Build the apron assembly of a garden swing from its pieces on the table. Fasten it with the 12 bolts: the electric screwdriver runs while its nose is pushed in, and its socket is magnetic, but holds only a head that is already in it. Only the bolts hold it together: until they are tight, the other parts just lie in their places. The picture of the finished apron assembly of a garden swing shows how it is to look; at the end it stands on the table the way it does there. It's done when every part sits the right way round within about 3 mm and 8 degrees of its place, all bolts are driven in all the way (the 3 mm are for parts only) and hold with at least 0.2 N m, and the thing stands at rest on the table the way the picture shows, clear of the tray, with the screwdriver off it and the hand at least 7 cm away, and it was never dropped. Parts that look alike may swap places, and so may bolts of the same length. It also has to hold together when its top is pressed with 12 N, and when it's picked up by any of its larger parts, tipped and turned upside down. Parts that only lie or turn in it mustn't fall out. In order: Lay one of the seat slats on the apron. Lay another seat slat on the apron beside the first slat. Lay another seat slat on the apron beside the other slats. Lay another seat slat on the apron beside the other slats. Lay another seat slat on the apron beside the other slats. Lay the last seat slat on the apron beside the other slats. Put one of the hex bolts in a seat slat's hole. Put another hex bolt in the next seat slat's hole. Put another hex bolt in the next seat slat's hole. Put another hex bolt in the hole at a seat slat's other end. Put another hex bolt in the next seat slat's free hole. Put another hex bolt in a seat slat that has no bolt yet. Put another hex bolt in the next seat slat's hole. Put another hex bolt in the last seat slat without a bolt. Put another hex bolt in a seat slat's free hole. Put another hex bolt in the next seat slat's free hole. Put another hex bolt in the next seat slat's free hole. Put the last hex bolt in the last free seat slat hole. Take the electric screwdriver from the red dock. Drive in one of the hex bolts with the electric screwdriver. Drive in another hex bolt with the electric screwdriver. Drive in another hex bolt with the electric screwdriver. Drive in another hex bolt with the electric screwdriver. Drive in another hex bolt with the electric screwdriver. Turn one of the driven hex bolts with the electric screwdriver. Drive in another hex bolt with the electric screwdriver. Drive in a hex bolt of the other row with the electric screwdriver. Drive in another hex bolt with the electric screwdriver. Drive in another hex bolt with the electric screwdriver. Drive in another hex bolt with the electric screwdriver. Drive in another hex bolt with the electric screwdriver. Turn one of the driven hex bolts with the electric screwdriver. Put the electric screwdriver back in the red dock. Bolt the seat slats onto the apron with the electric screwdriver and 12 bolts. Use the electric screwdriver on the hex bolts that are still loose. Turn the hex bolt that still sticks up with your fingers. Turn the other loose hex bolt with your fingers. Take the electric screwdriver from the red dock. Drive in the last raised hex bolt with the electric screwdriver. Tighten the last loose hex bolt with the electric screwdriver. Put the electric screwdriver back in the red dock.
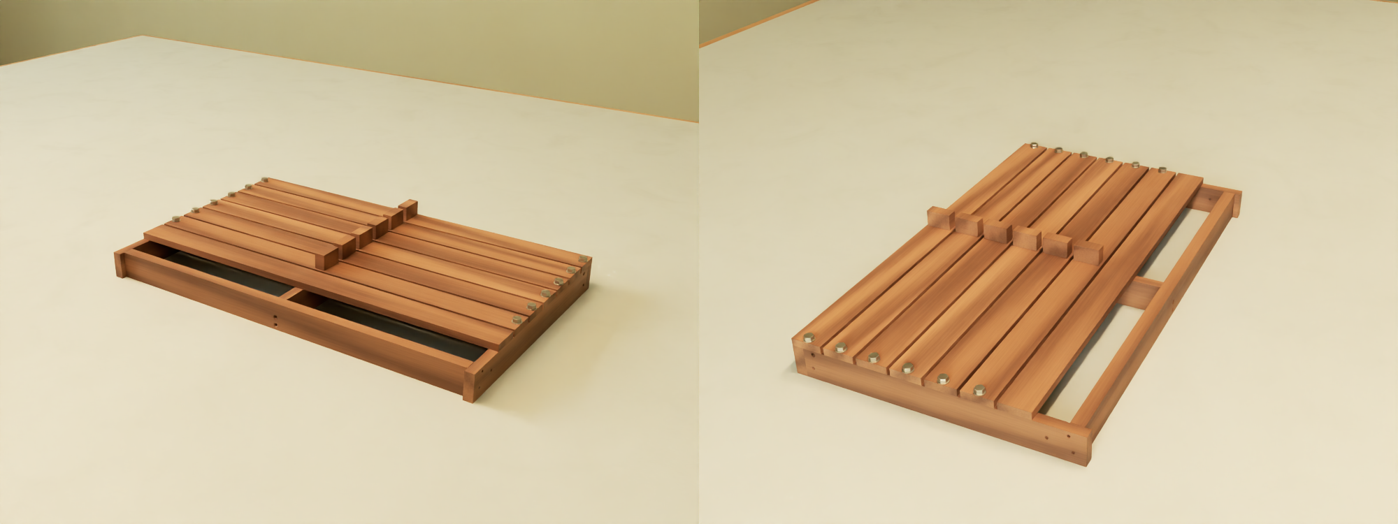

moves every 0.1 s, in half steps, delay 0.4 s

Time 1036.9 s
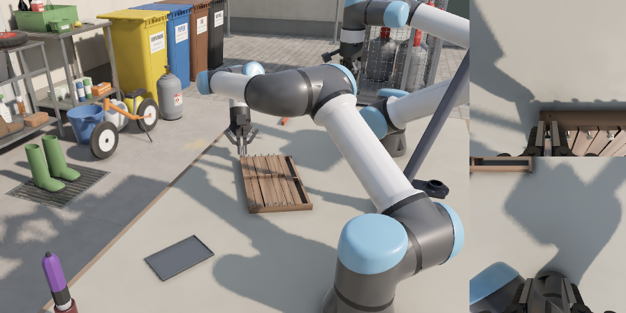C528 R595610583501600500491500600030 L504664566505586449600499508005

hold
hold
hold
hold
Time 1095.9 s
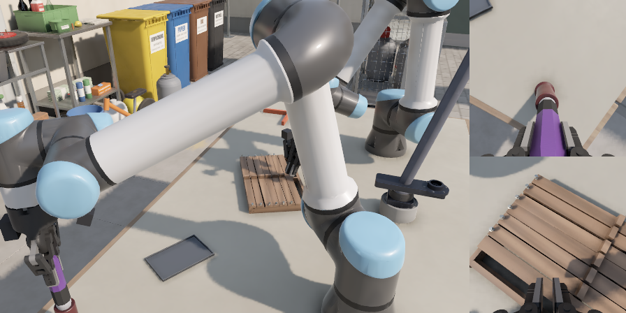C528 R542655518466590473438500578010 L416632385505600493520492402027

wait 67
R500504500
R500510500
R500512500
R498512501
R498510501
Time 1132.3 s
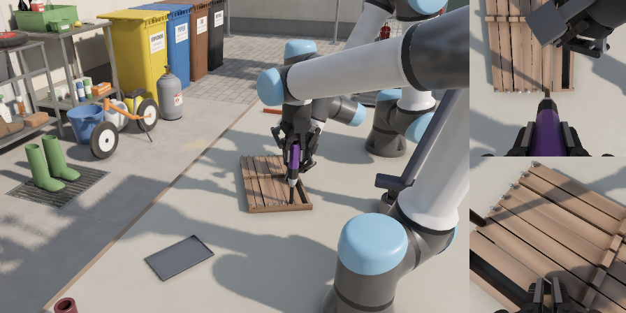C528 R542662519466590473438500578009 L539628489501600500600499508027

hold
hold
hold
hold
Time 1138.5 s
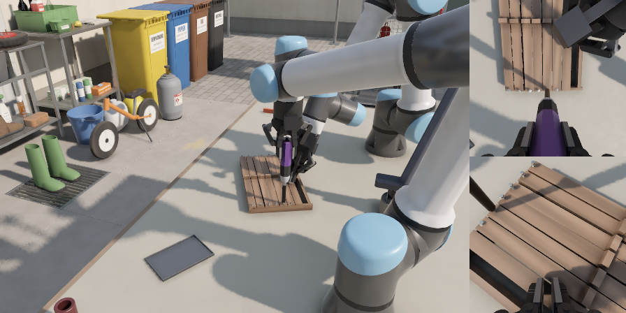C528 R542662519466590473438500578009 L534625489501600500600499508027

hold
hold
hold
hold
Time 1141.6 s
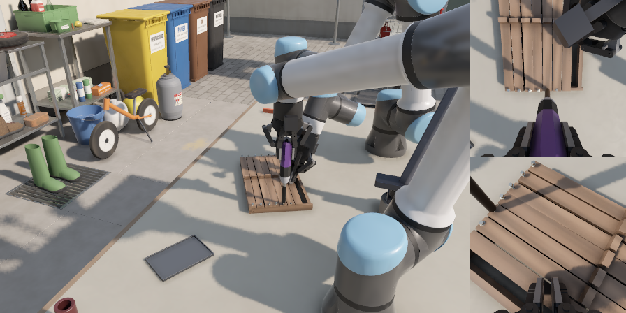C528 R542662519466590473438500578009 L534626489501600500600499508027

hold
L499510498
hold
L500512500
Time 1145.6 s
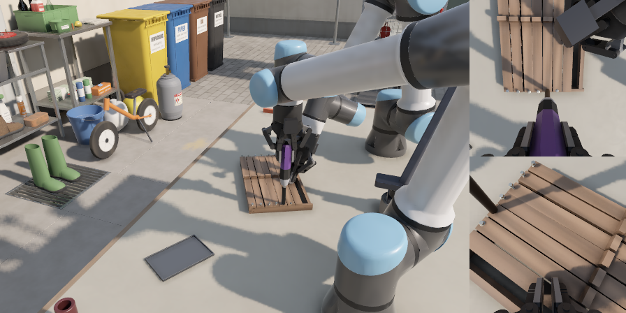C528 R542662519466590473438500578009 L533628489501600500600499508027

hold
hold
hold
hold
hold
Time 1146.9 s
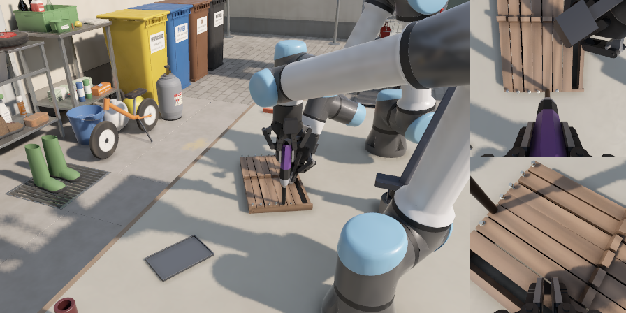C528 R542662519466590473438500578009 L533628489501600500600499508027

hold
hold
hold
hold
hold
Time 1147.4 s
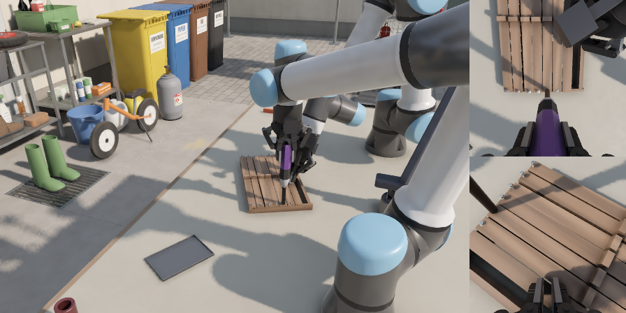C528 R542662519466590473438500578009 L533628489501600500600499508027

hold
hold
hold
hold
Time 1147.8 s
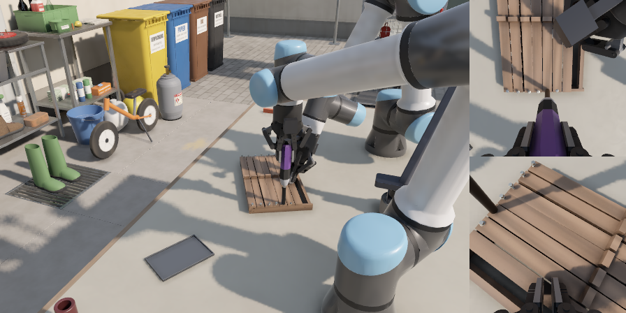C528 R542662519466590473438500578009 L533628489501600500600499508027

hold
hold
hold
L500510500
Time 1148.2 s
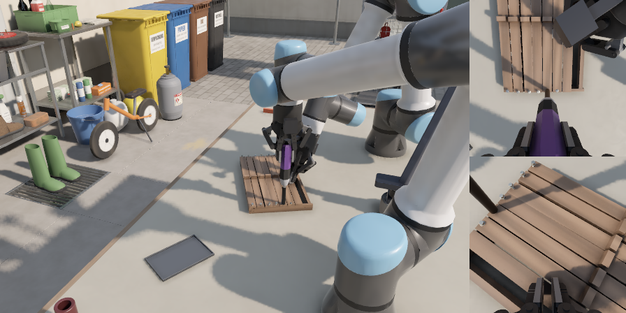C528 R542662519466590473438500578009 L533628489501600500600499508027

L500500500
L499488498
L501482497
L500478500
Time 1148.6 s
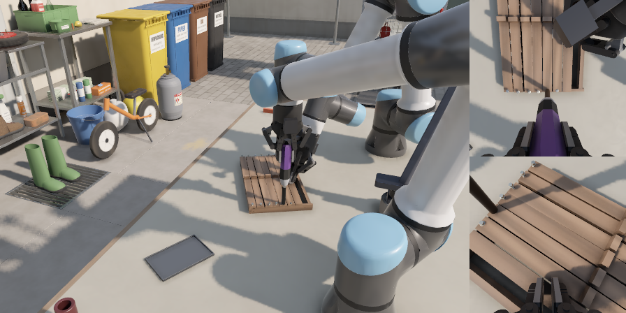C528 R542662519466590473438500578009 L533628489501600500600499508027

L498478501
L496486500
L488494500
L483498498
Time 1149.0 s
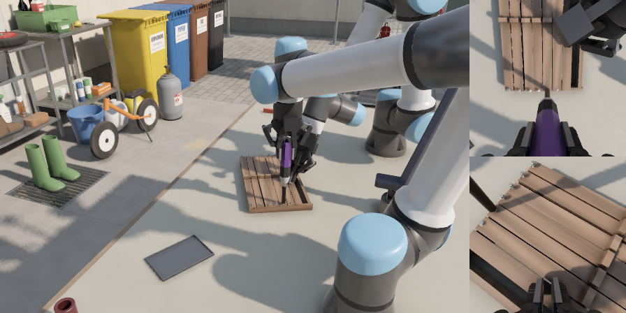C528 R542662519466590473438500578009 L534624489500600500600500508027

L480500497
L483502498
L487502498
L493500499
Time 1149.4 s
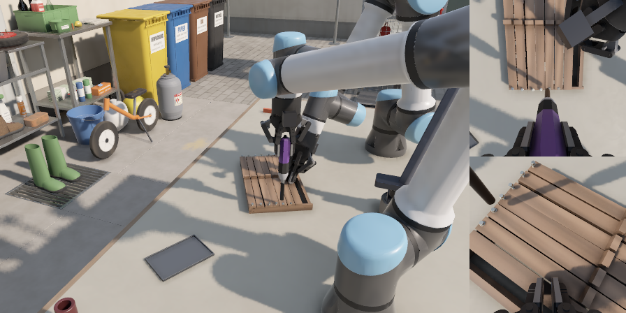C528 R542662519466590473438500578009 L531623489501600500600499508027

hold
L500500500
hold
hold
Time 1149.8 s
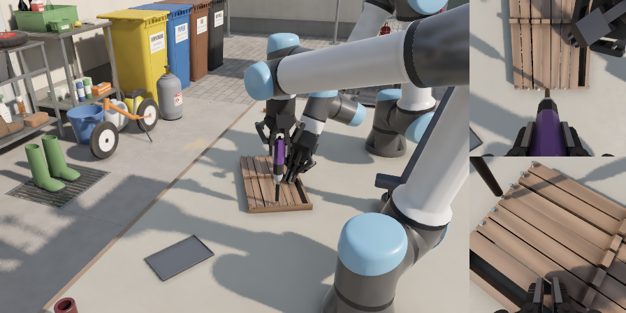C528 R542662519466590473438500578009 L528623488501600500600499508027

hold
hold
hold
hold
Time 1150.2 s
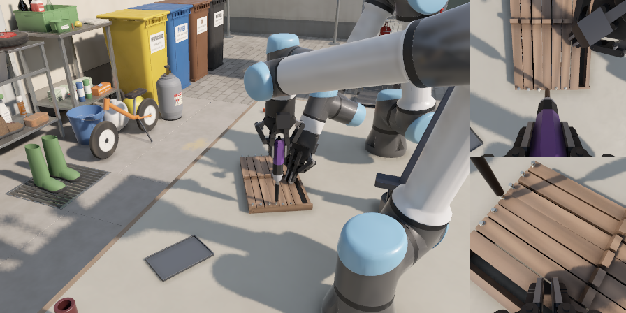C528 R542662519466590473438500578009 L528623488500600500600500508027

L500498500
hold
hold
hold
hold
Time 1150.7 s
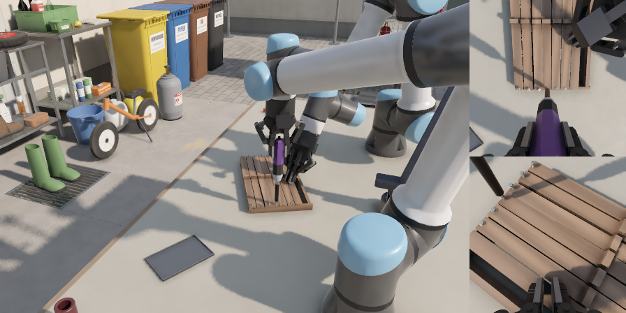C528 R542662519466590473438500578009 L528623488500600500600500508027

hold
hold
hold
hold
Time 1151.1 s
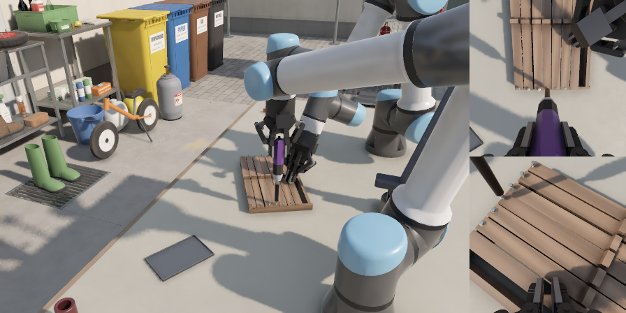C528 R542662519466590473438500578009 L528623488500600500600500508027

hold
hold
hold
hold
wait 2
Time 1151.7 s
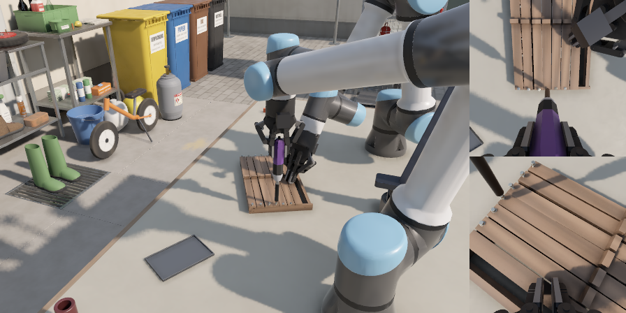C528 R542662519466590473438500578009 L528623488500600500600500508027

hold
hold
hold
hold
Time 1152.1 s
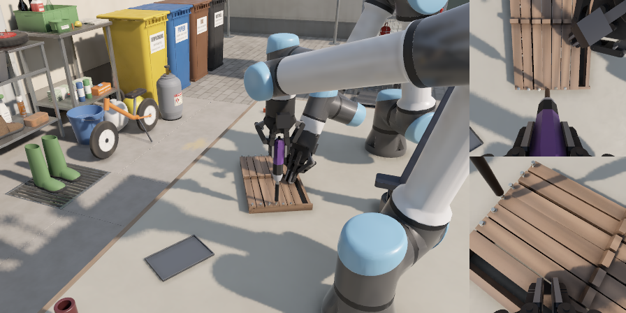C528 R542662519466590473438500578009 L528623488500600500600500508027

hold
hold
L500500500
L500504500
L500510500
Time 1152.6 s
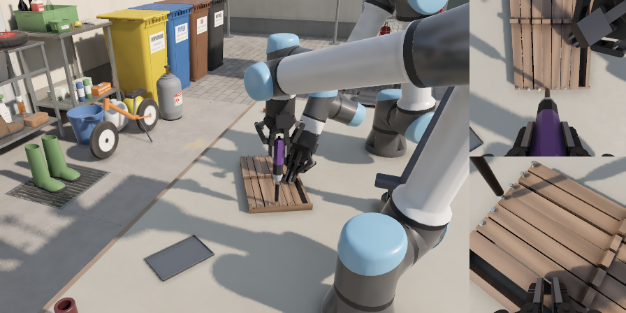C528 R542662519466590473438500578009 L528623488500600500600500508027

L500510500
L500508500
hold
hold
L498502501
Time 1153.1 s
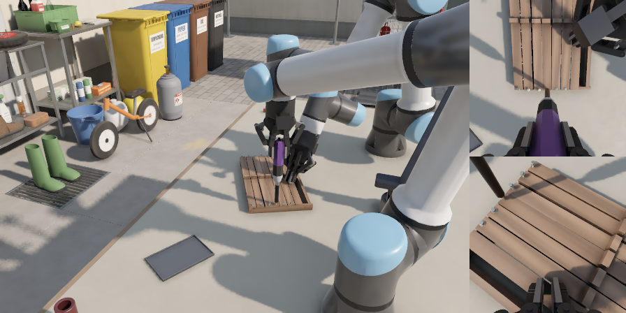C528 R542662519466590473438500578009 L528625488500600500600500508027

hold
L496502502
hold
hold
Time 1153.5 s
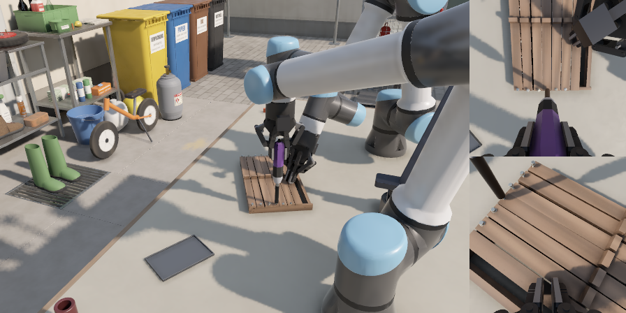C528 R542662519466590473438500578009 L528625488500600500600500508027

hold
hold
hold
hold
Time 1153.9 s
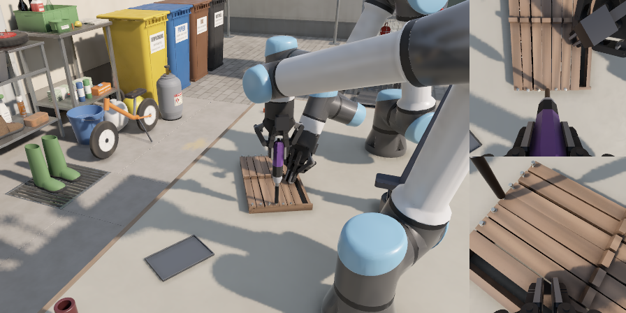C528 R542662519466590473438500578009 L528625488501600500600499508027

hold
hold
hold
hold
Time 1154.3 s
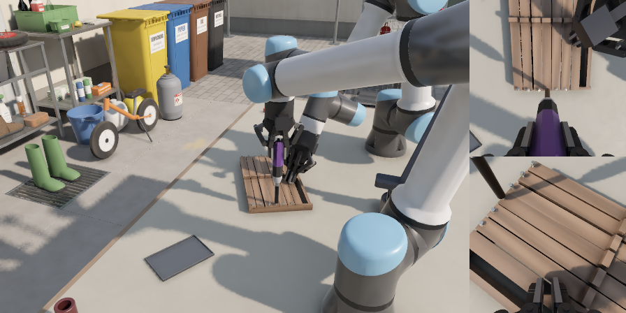C528 R542662519466590473438500578009 L528625488501600500600499508027

hold
hold
hold
hold
hold
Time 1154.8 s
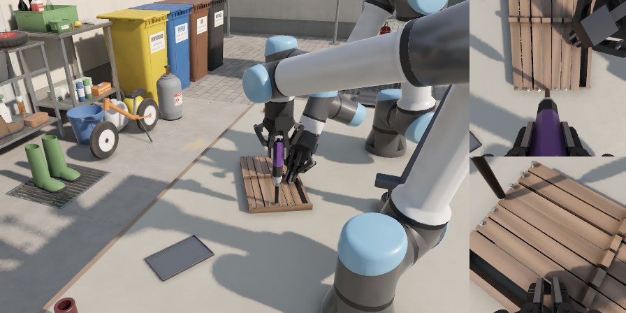C528 R542662519466590473438500578009 L528625488501600500600499508027

hold
hold
hold
hold
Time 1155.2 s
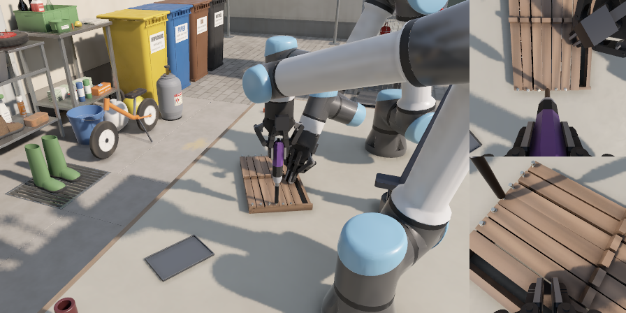C528 R542662519466590473438500578009 L528625488501600500600499508027

hold
hold
L498502501
L496502502
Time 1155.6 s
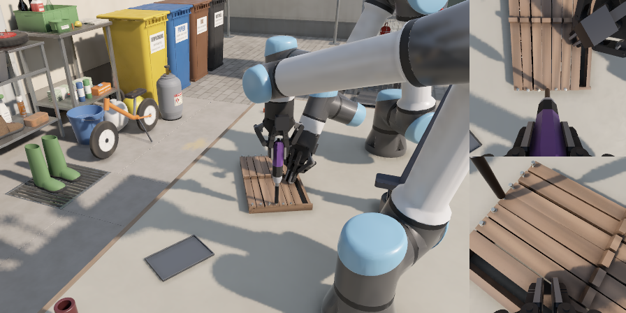C528 R542662519466590473438500578009 L528625488501600500600499508027

L496502502
L496500502
L496500502
hold
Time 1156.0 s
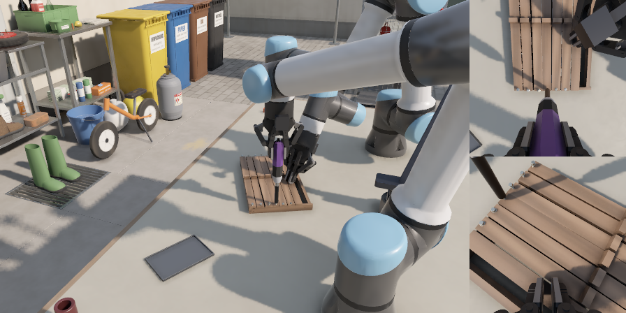C528 R542662519466590473438500578009 L528625489501600500600499508027

hold
hold
hold
hold
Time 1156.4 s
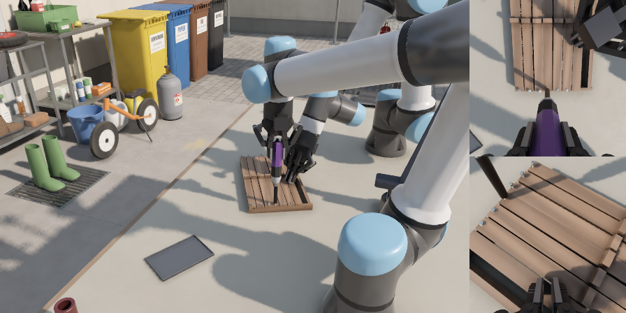C528 R542662519466590473438500578009 L527625489501600500600499508027

hold
hold
hold
hold
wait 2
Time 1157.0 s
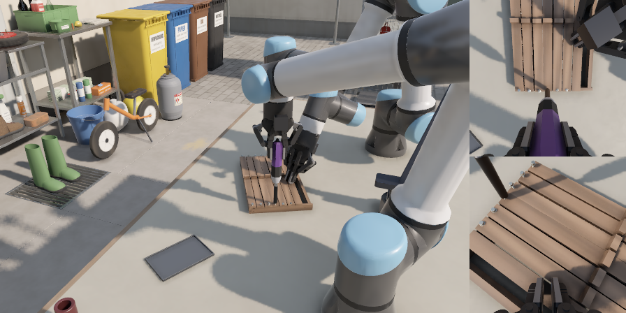C528 R542662519466590473438500578009 L527625489501600500600499508027

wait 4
L502502499
L504502498
L505502497
L505500497
L504502498
hold
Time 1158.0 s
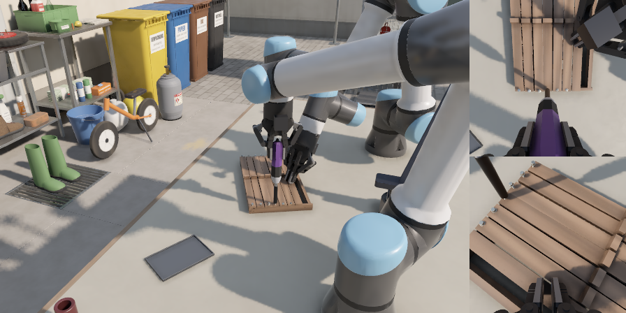C528 R542662519466590473438500578009 L528625489501600500600499508027

hold
hold
hold
hold
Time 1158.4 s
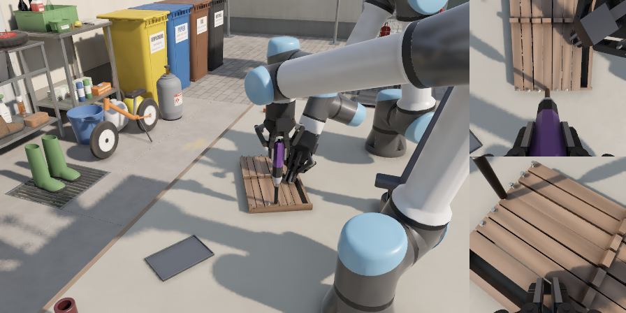C528 R542662519466590473438500578009 L528625488500600500600500508027

hold
hold
hold
hold
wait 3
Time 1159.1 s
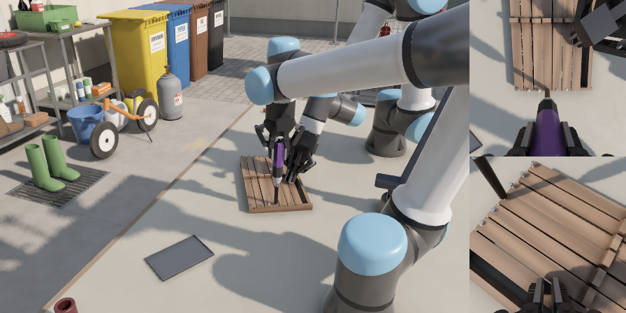C528 R542662519466590473438500578009 L528625488500600500600500508027

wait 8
L500506500
L498508501
L498510501
L498510501
hold
L500508500
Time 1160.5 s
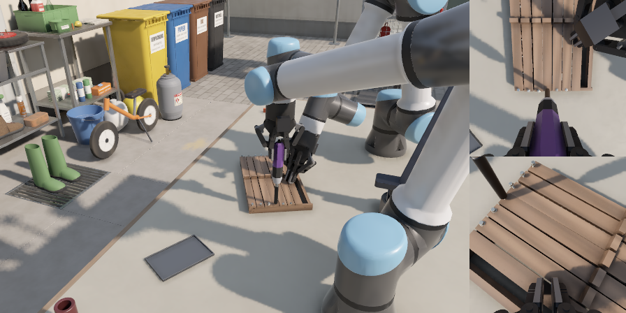C528 R542662519466590473438500578009 L528626488500600500600500508027

L500510500
hold
L500510500
hold
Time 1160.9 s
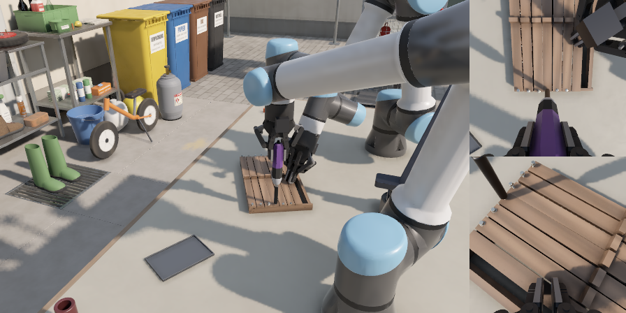C528 R542662519466590473438500578009 L528626488500600500600500508027

L500512500
hold
hold
hold
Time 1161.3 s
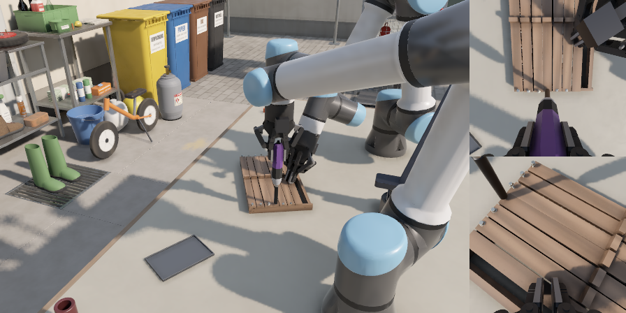C528 R542662519466590473438500578009 L528627488500600500600500508027

hold
hold
hold
hold
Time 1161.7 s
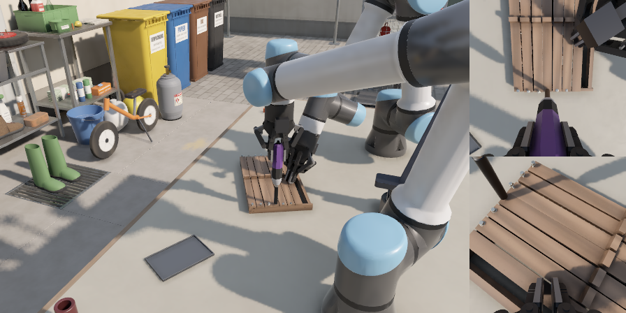C528 R542662519466590473438500578009 L528627488501600500600500508027

hold
hold
L500510500
hold
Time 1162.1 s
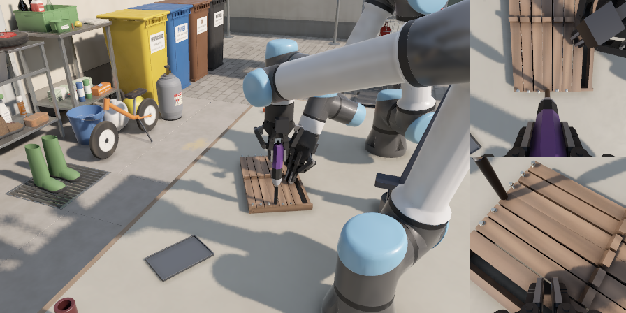C528 R542662519466590473438500578009 L528627488500600500600500508027

hold
hold
hold
L500510500
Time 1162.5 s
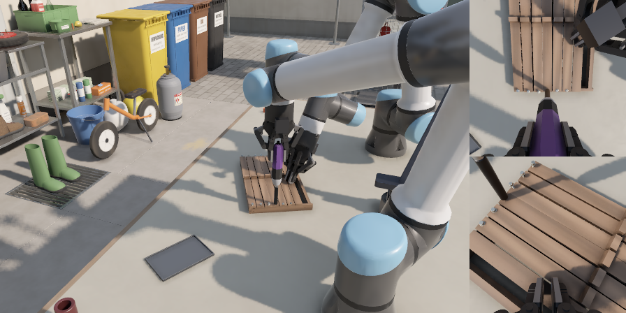C528 R542662519466590473438500578009 L528627489501600500600500508027

hold
L500512500
hold
hold
